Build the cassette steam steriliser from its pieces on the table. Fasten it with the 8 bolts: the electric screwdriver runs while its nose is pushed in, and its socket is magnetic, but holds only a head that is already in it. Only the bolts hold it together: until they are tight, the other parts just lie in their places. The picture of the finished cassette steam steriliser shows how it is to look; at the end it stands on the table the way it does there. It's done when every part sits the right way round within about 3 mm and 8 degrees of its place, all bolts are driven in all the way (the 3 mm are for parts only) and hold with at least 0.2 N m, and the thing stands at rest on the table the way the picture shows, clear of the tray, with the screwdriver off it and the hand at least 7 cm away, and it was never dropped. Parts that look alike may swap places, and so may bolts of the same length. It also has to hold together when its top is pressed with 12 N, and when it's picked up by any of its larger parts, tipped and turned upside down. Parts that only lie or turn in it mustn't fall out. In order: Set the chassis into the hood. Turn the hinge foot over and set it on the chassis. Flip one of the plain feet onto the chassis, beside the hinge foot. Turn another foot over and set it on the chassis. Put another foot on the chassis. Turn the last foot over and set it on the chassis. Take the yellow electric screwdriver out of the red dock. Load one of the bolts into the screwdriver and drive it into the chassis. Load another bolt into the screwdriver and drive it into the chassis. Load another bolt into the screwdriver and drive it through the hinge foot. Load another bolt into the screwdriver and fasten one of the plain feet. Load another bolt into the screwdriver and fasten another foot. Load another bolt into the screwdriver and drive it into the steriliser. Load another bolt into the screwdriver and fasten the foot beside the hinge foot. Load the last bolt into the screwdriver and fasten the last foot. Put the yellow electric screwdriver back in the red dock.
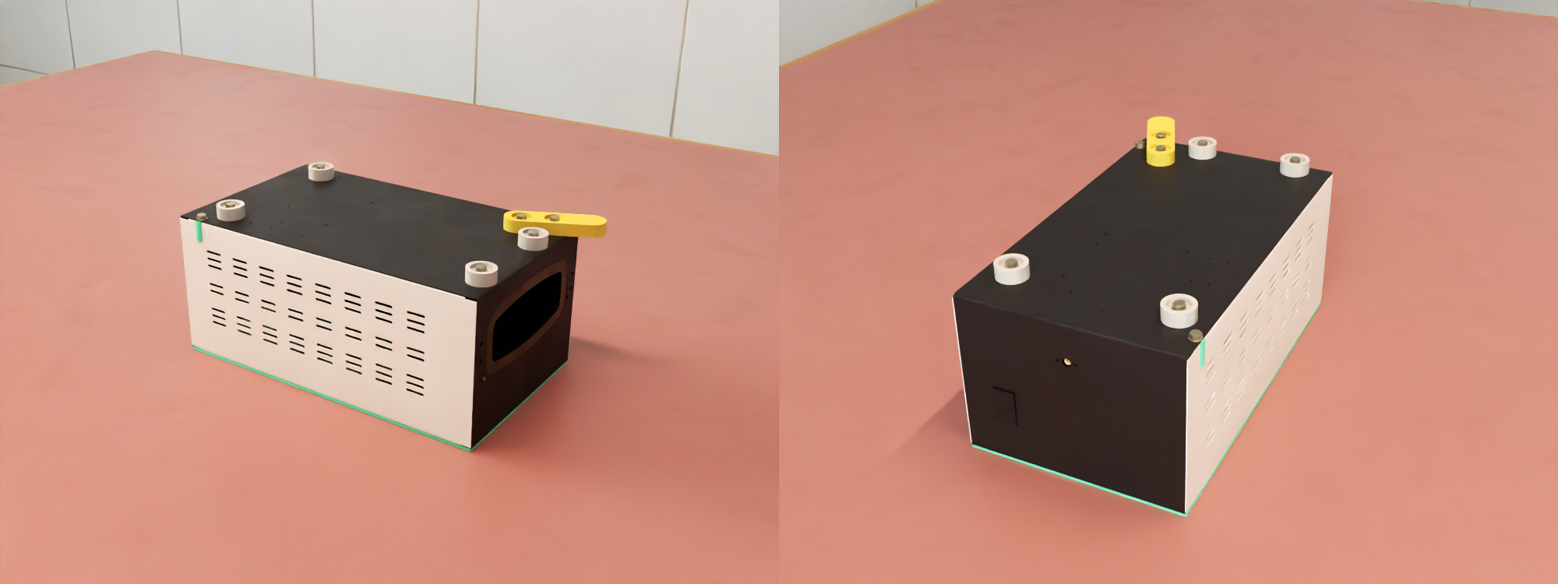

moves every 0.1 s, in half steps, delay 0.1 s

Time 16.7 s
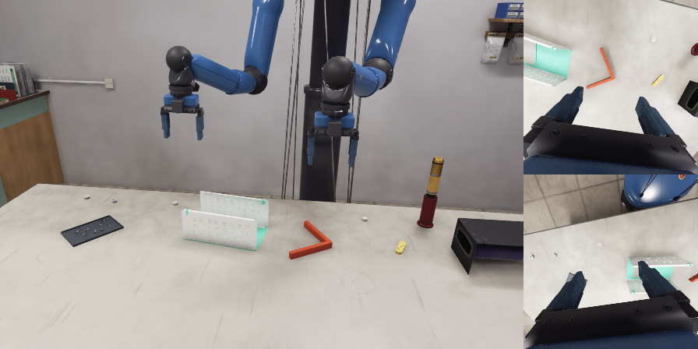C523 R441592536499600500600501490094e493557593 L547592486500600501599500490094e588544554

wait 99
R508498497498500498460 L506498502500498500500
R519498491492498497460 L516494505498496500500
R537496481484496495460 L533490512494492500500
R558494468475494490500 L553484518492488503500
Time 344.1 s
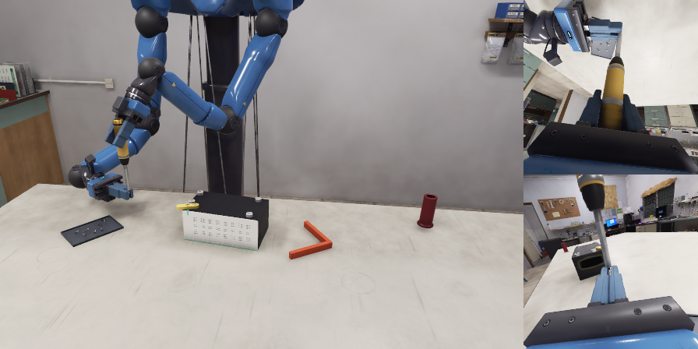C523 R405627507586500448448500414005e392601602 L400587502459578453576500434034e471587574

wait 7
L502496500
L502492500
L500486502
L498482502
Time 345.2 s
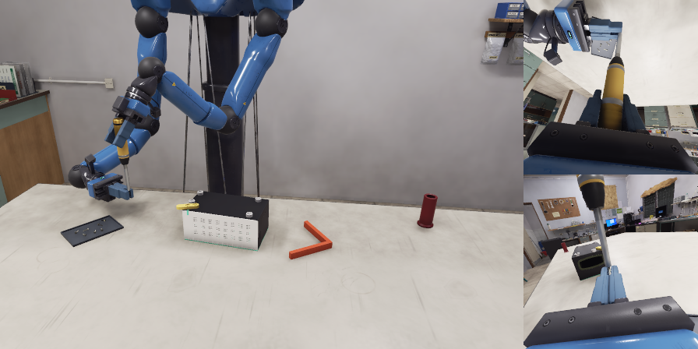C523 R405627507586500448448500414005e392601602 L400586502459578453576500435034e471587574

L500480502
L500478502
L500480500
L502488500
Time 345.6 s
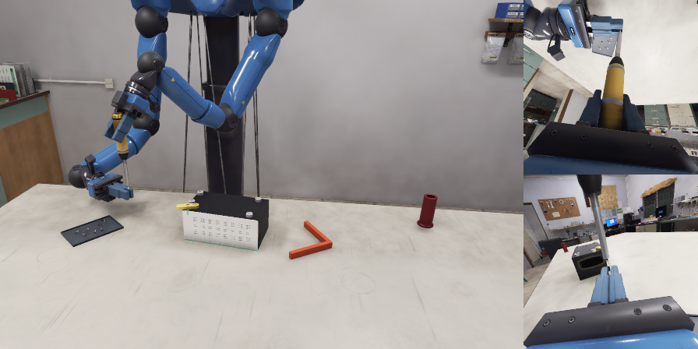C523 R405627507586500448448500414005e392601602 L400582502459578453576500435034e470586573

hold
hold
hold
hold
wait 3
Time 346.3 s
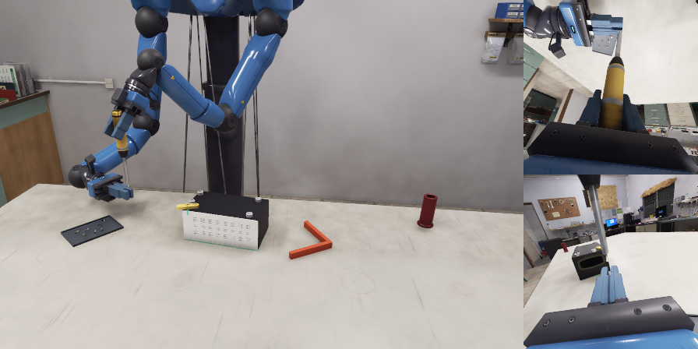C523 R405627507586500448448500414005e392601602 L400581502459579453576500435034e469585572

hold
hold
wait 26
L500496502
L500490502
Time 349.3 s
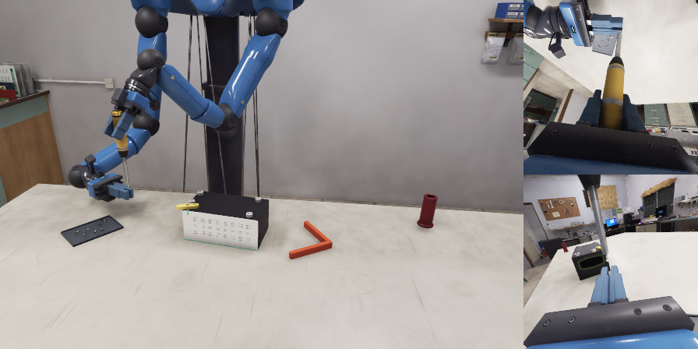C523 R405627507586500448448500414005e392601602 L400581502459579453576500435034e469585572

L504482500
L520478499500498500500
R502498502500500502497 L538480499500496500500
R512490501500496504500 L562488498500496500500
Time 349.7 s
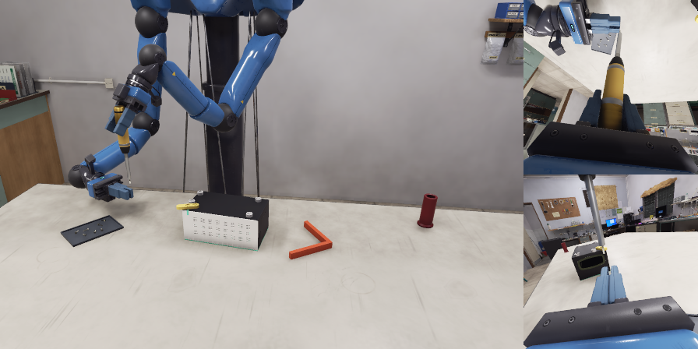C523 R405627507586500448448500414005e392601602 L403577502460578453576500435034e469585571

R524480500501490508500 L582494496500494500500
R540468499501484514500 L592498498500494500500
R554460498501480520500 L598504497500494500500
R566454497502474524500 L600508497500492500500
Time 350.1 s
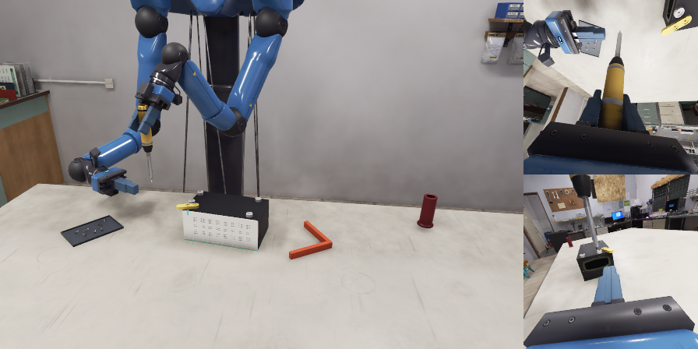C523 R412622507590508456457497410000e393601602 L421577501462578451579500438034e477589572

R574454497502470526500 L600508497500492500500
R580464496500470526500 L596506497500492500500
R584478496502470526500 L596506497500492500500
R586490496502470526500 L596506497498492500500
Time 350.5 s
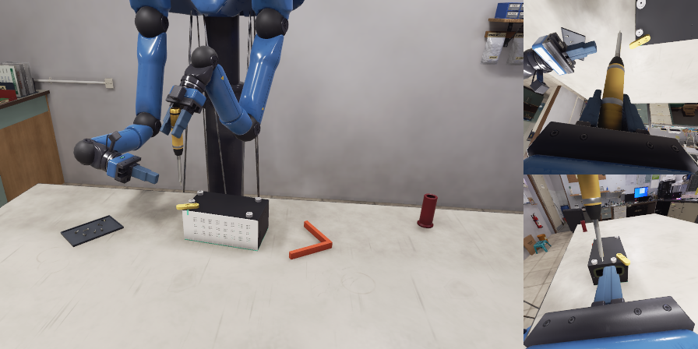C523 R429613506594527477479491403000e394600597 L443578500464578449582501443034e488594575

R588498496502470526500 L596504497498492500500
R590502496502470526500 L598504499500492498500
R590504496500470526500 L600506499500492498500
R590508494500470528500 L600508497500492500500
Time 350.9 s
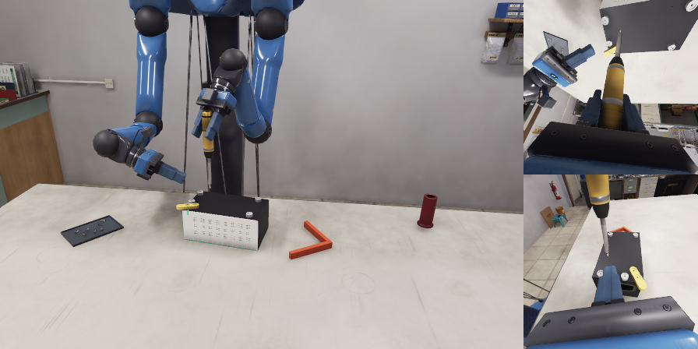C523 R449613504589546499504490401000e399596585 L464580500467578446585500448034e498597579

R590510494502470528500 L600506497500492500500
R588514494502472526500 L600504497500492500500
R582518494502472524500 L596504497500494500500
R570522497502476522500 L584508500500494498500
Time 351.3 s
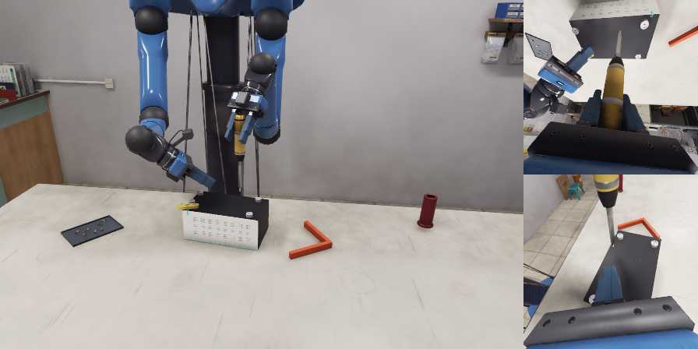C523 R469616503575563519528495404000e409589571 L487581499469577444588501453034e506599582

R556524500499482518500 L568512501500494498500
R538524503499490510500 L548514501500496500500
R524520504500496504500 L528514500500498500500
R512516503500498502500 L512512501
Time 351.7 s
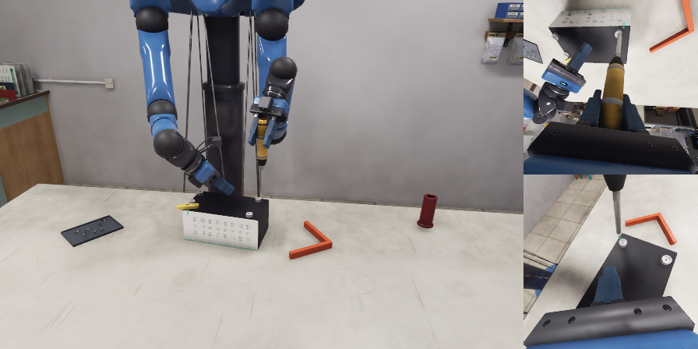C523 R481622503565570528540499408000e418581563 L501585499471577443590501455034e511599585

R506510502 L502508502
hold
hold
hold
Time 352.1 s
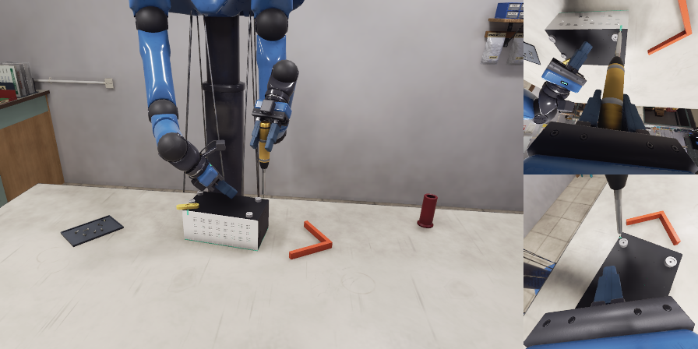C523 R482624503564571528541500409000e420580562 L501586499472577443590500456034e511600586

hold
hold
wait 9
R500502500
R500508500
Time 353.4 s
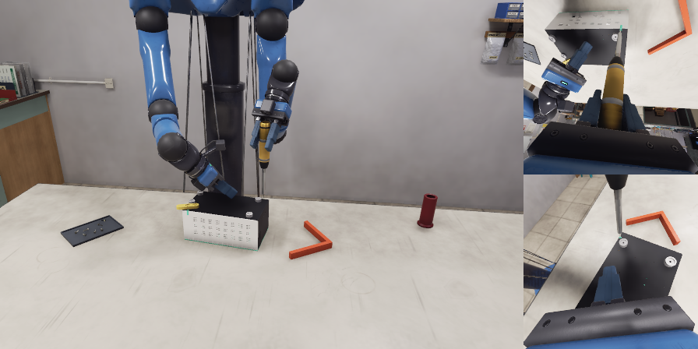C523 R482624503565571528541500409000e420580562 L501586499472577443590500456034e511600586

R500508502
R500506502
R500506500
R500506500
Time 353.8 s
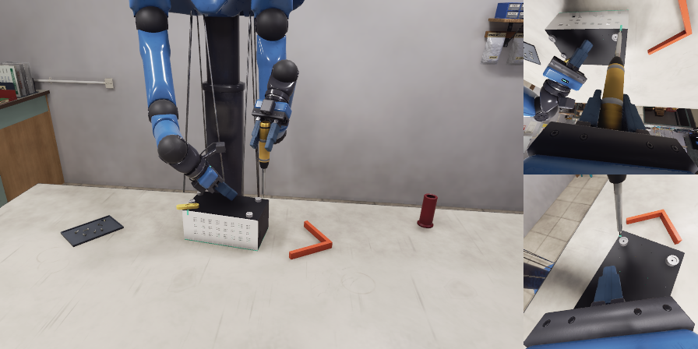C523 R482625503565571529541500409000e420580562 L501586499472577443590500456034e511600586

L500500500
R500508500
hold
hold
R502510502
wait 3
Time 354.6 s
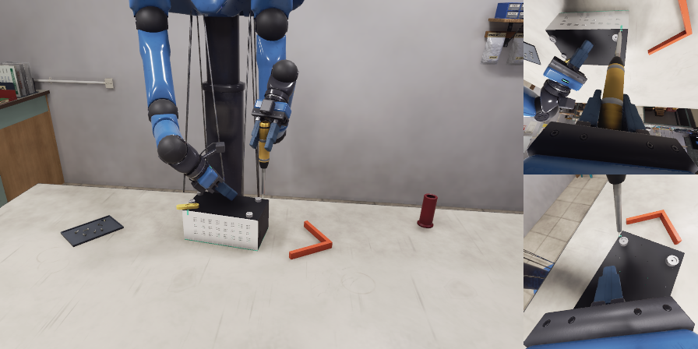C523 R482625503565571528541499409000e420580562 L501586499472577443590500456034e511600586

hold
hold
hold
hold
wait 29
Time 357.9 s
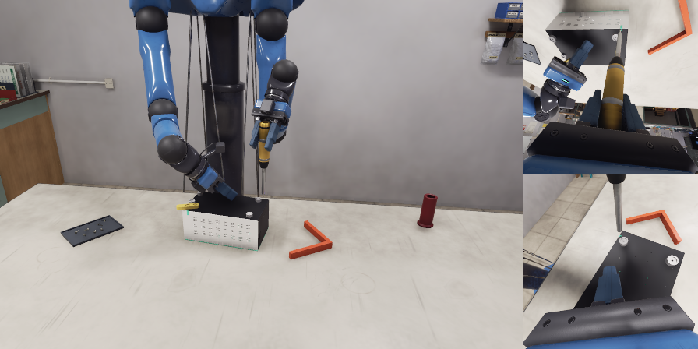C523 R482625503565571528541499409000e420580562 L501586499472577443590500456034e511600586

hold
hold
hold
hold
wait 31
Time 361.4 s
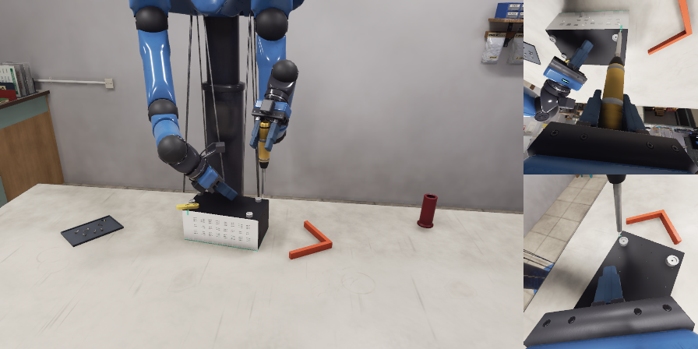C523 R482625503565571528541499409000e420580562 L501586499472577443590500456034e511600586

hold
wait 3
L502500498
L502502496
L502504496
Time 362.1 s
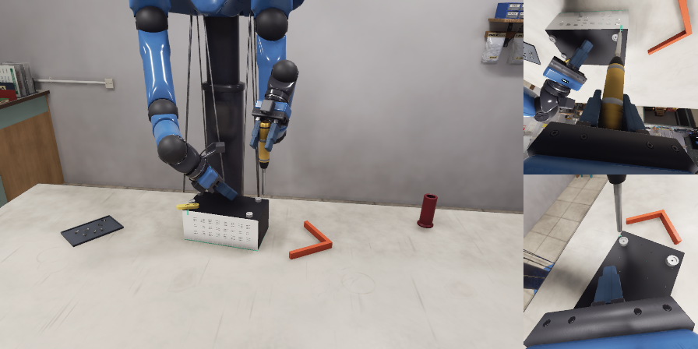C523 R482625503565571528541499409000e420580562 L501586499472577443590500456034e511600586

hold
L500504500500498500500
L500506500
L500506498
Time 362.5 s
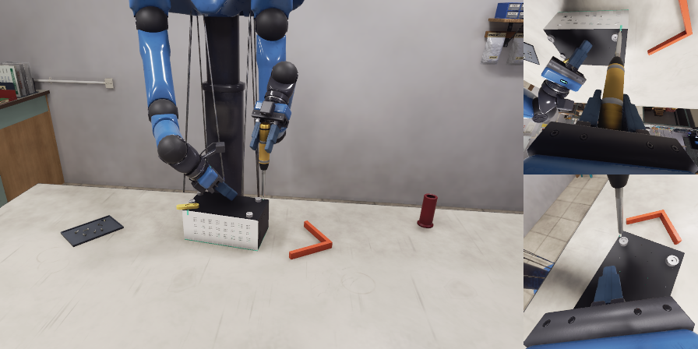C523 R482625503565571528541499409000e420580562 L501588499472577443590500456034e511600587

L500506498
hold
L500506498
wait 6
L502502498
L502500498
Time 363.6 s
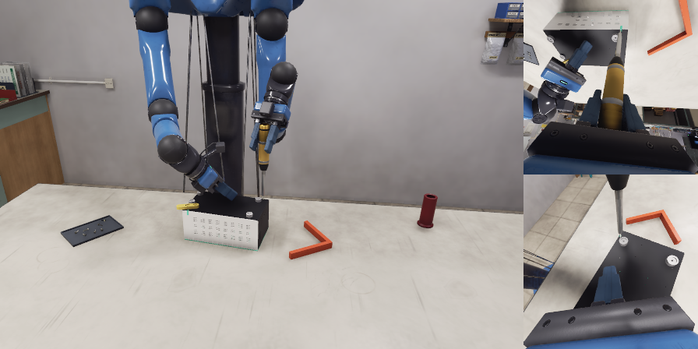C523 R482625503565571528541499409000e420580562 L501588499472577443590500456034e511600588

L502500498
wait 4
L500500500
L502500504
L502498504
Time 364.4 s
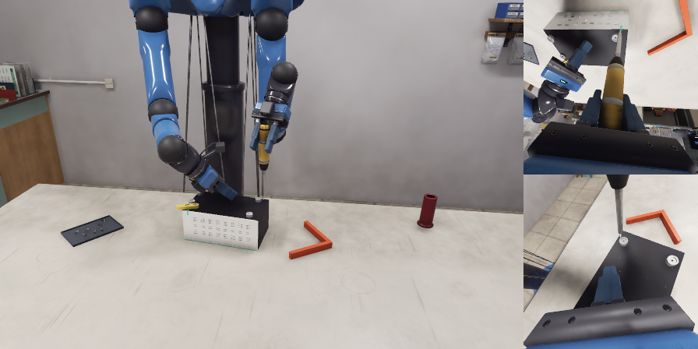C523 R482625503565571528541499409000e420580562 L501588499472577443590500456034e511600587

L500500502
L496500498
L496500496
L500498494
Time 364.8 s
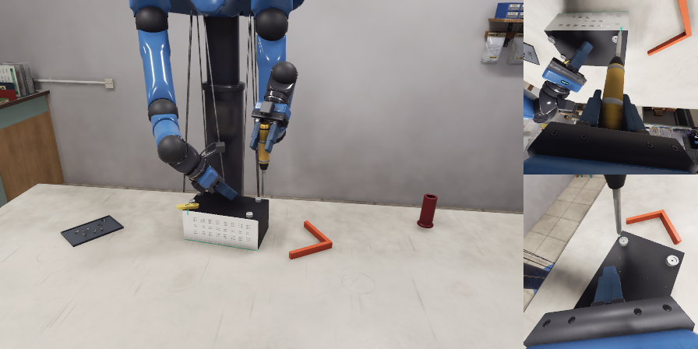C523 R482625503565571528541499409000e420580562 L501588499472577443590500456034e511600588

L502498494
L504498496
L506498498
L506500500
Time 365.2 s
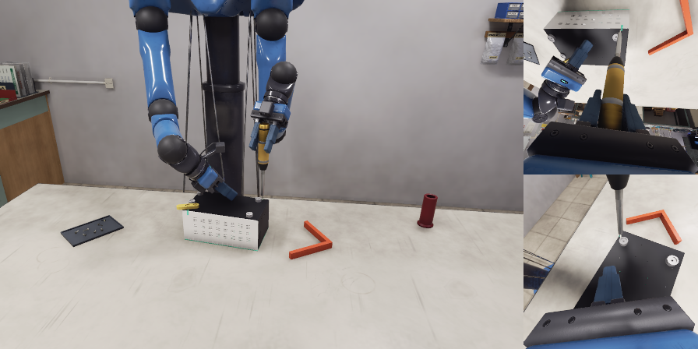C523 R482625503565571528541499409000e420580562 L501587498472577443590500456034e511600587

L506500502
L502500504
L498500504
hold
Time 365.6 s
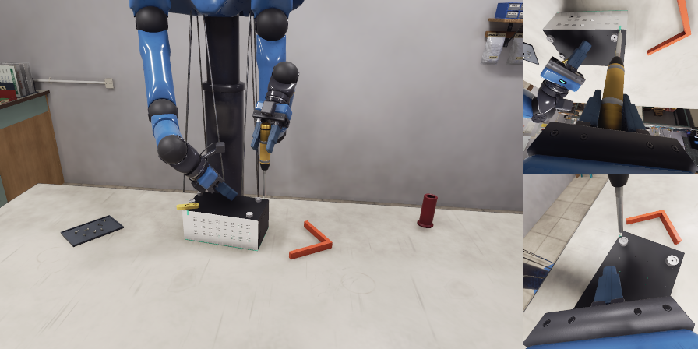C523 R482625503565571528541499409000e420580562 L502587499472577443590500456034e511600587

L498500498
hold
L500502498
L502504498
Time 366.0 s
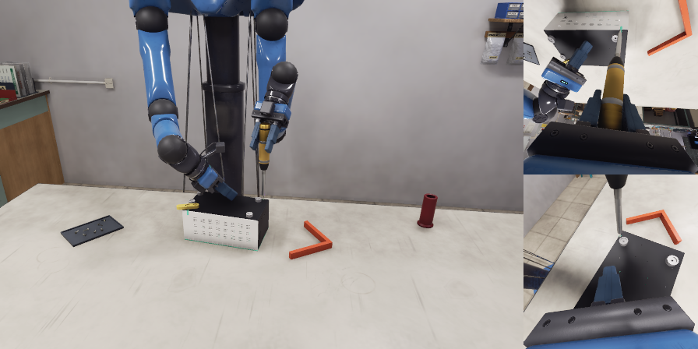C523 R482625503565571528541499409000e420580562 L501588499472577443590500456034e511600588

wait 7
L500502498
L500496498
L502492498
L502486498
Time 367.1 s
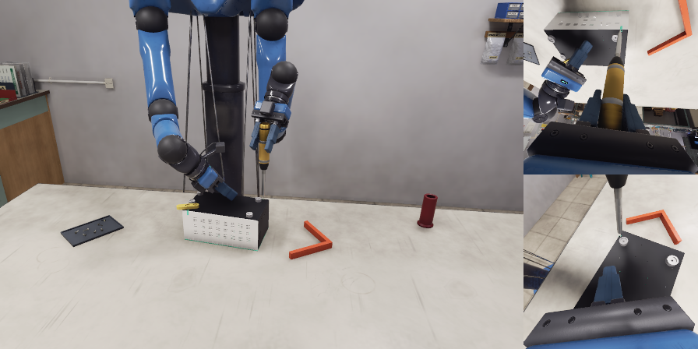C523 R482625503565571528541499409000e420580562 L501587499472577443590500456034e511600587

L500486498
hold
hold
hold
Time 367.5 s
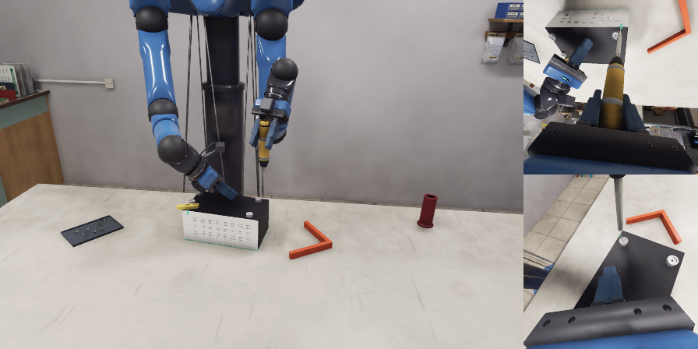C523 R482625503565571528541499409000e420580562 L501585499472577443590500456034e511600585

hold
hold
hold
hold
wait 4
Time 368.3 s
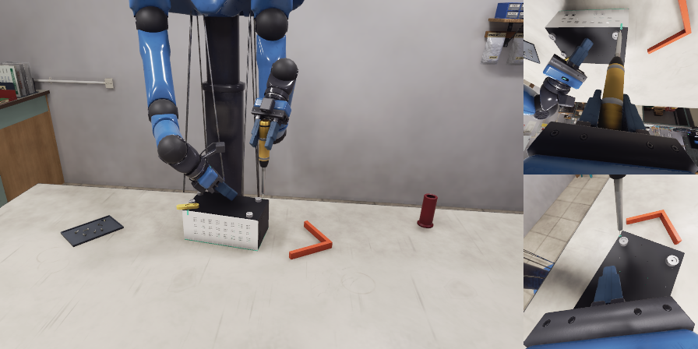C523 R482625503565571528541499409000e420580562 L501585499472577443590500456034e511600585

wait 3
L502500500
L502504500
L502506500
L502508500
L500506498
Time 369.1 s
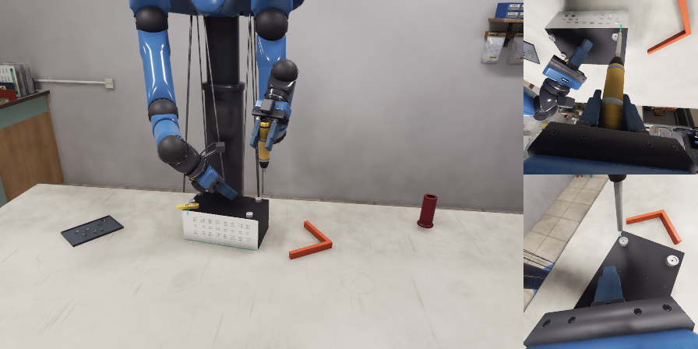C523 R482625503565571528541499409000e420580562 L501586499472577443590500456034e511600586

L500506498
L502506500
L502506500
L500504500
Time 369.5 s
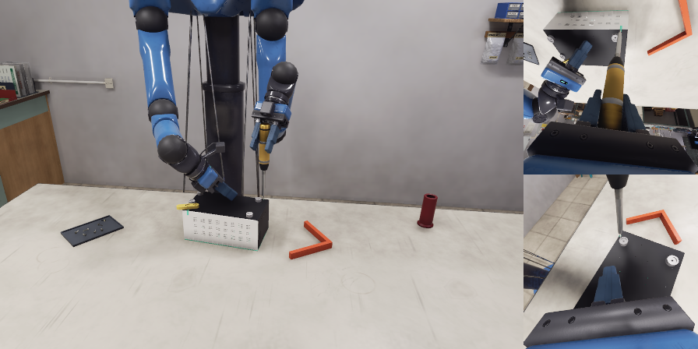C523 R482625503565571528541499409000e420580562 L501588499472577443590500456034e511600588

hold
hold
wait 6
L500500500
L500502500
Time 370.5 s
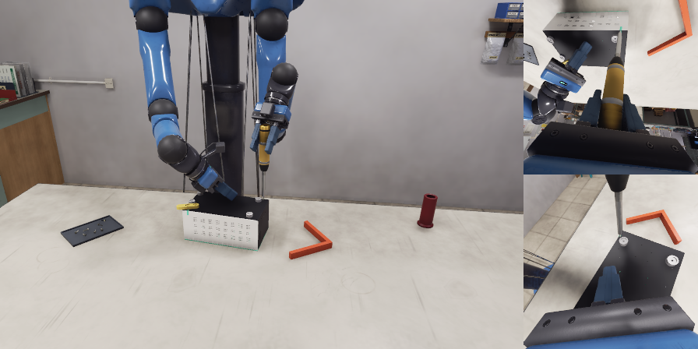C523 R482625503565571528541499409000e420580562 L501588499472577443590500456034e511600588

L500504500
L500504498
L500504498
L500502498
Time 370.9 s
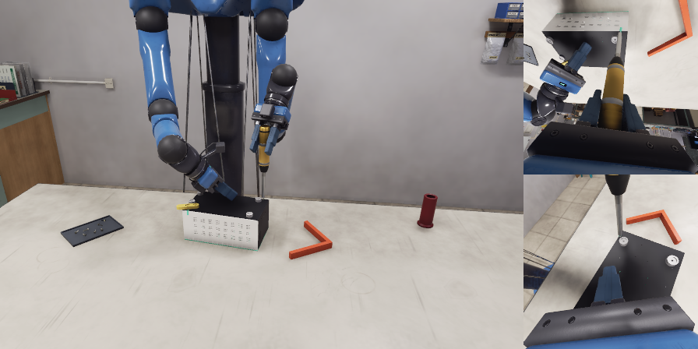C523 R482625503565571528541499409000e420580562 L501589499472577443590500456034e511600589

L500502496
hold
L504502498
L504502500
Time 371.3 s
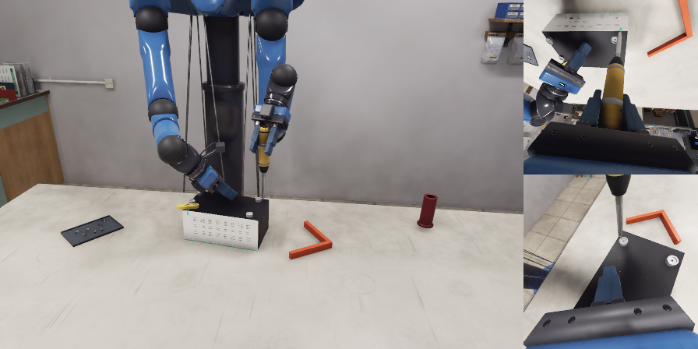C523 R482625503565571528541499409000e420580562 L501589499472578443590500456034e511600588

L502502504
L498502504
L496502500
L496502496
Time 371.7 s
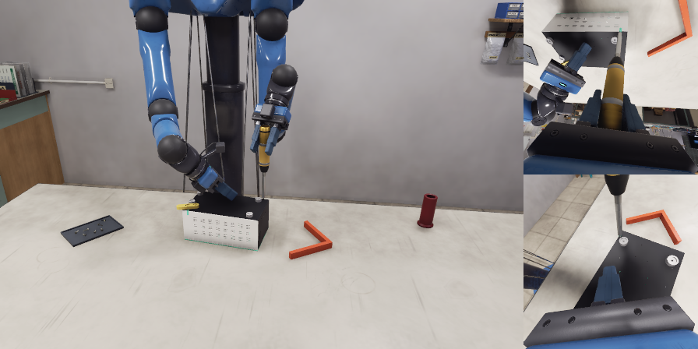C523 R482625503565571528541499409000e420580562 L501589499473577442590499457034e511601590

L498502494
L500502494
L502502494
L504502496
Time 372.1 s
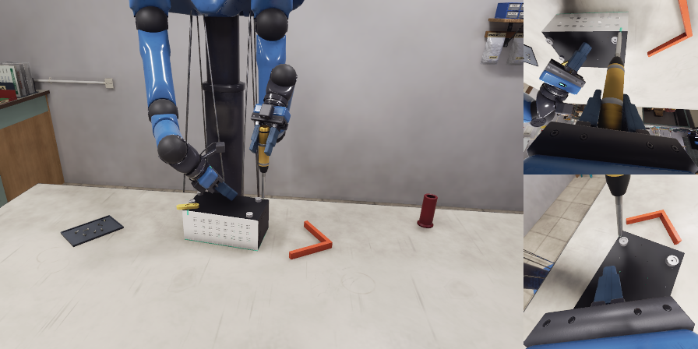C523 R482625503565571528541499409000e420580562 L501589499473578443590500456034e511600589

L504502500
L502502502
L500502502
hold
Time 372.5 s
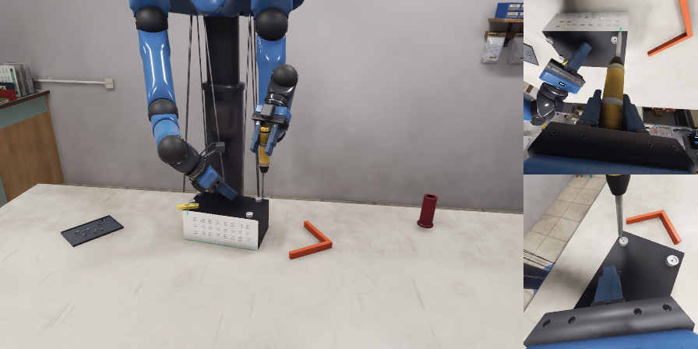C523 R482625503565571528541499409000e420580562 L501589499472577443590500456034e511600589

L498502498
hold
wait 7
L500504498
L502508498
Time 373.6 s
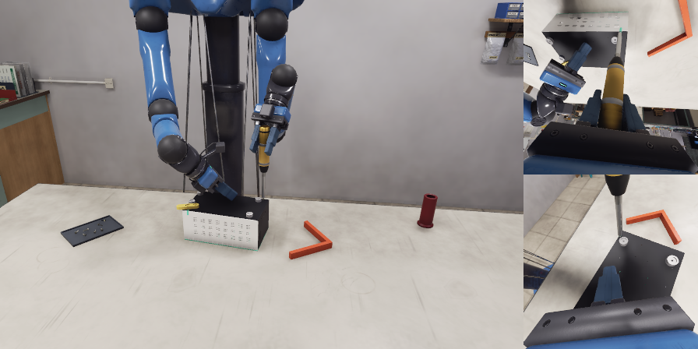C523 R482625503565571528541499409000e420580562 L501589499473577443590500456034e511600589

hold
L500506498
L500506498
hold
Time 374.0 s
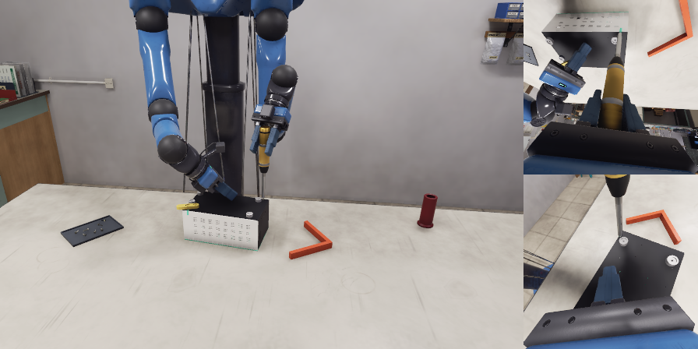C523 R482625503565571528541499409000e420580562 L501590499472577443590500456034e511601590

R500512500
hold
hold
hold
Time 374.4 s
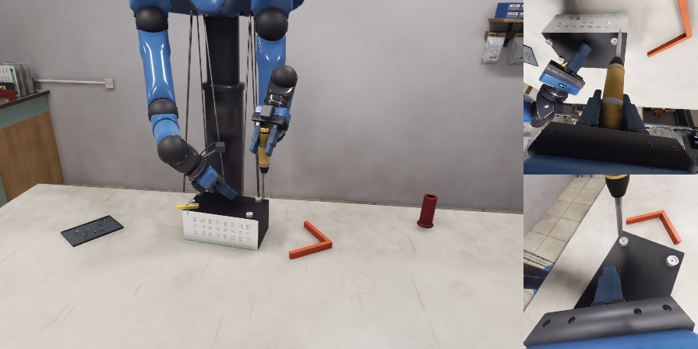C523 R482625503565571528541499409000e420580562 L501590499473577443590500457034e511601590

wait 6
L500502496
L498498496
L498498496
hold
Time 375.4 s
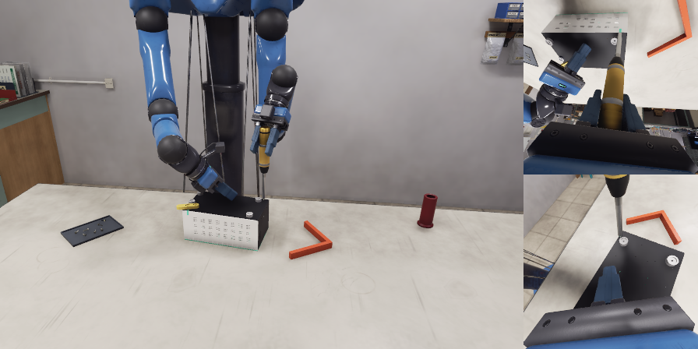C523 R482625503565570529541499409000e420580562 L501590499473577443590500457034e511601589

hold
L500496498
hold
hold
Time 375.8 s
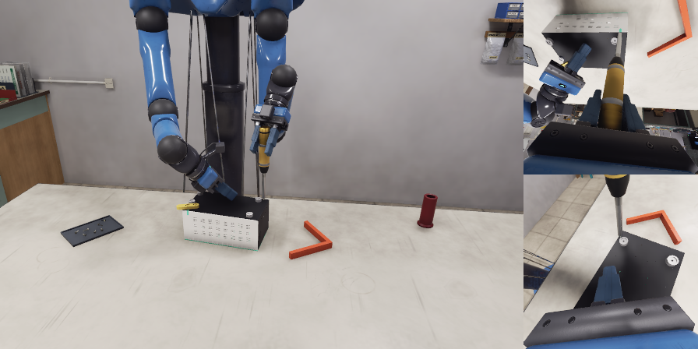C523 R482625503565570529541499409000e420580562 L501590499472577443590500456034e511601589

L500500498
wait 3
L500502498
L500504498
L500504498
L500506498500500502500
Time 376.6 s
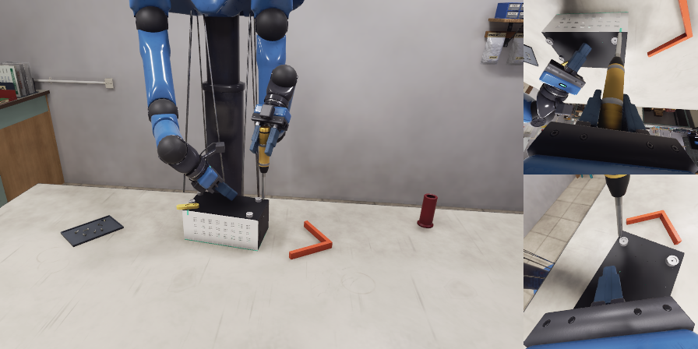C523 R482625503565570529541499409000e420580562 L501590499472577443590500456034e511601589

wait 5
L500506496
hold
hold
L500506498
